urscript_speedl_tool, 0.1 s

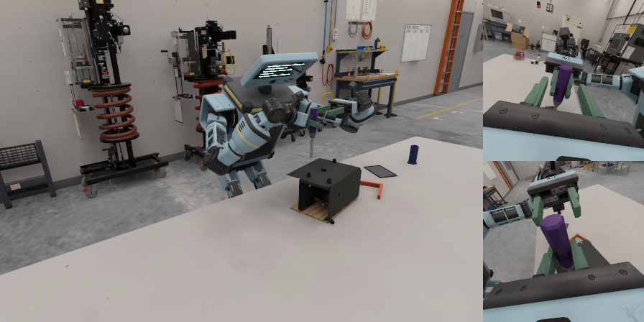R 278 282 1147, 82 37 44, 47 0 -88, 27. L 318 237 1167, -88 9 -47, -47 0 88, 58. Base. Camera 624, -1 35 94, 100 4 0

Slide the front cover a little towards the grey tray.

speedl(in_tool([0.000, 0.000, 0.000, 0.00, 0.00, 0.00]), a=5) # right
rq_move(255) # right
speedl(in_tool([0.010, 0.002, 0.065, 0.00, 0.00, 0.00]), a=5) # left
rq_move(130) # left
set_base([0.000, 0.000, 0.00])
